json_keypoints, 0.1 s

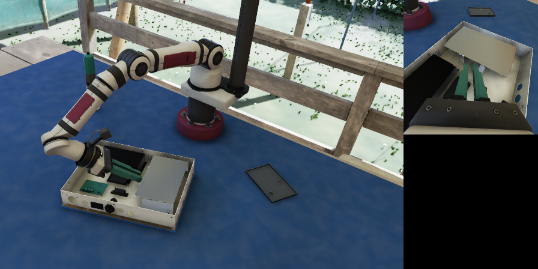R 382 30 48, -60 55 -58, 68 74 0, 10. Camera 969 546 768, -71 -39 -58, -54 84 9
{"arm": {"points": [454.7, -36.7, 117.2, 372.2, 18.6, 48.1, 392.4, 40.6, 48.0]}}

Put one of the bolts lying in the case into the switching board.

{"arm": {"points": [454.5, -35.2, 117.3, 370.7, 17.8, 47.7, 393.5, 42.8, 47.5]}}
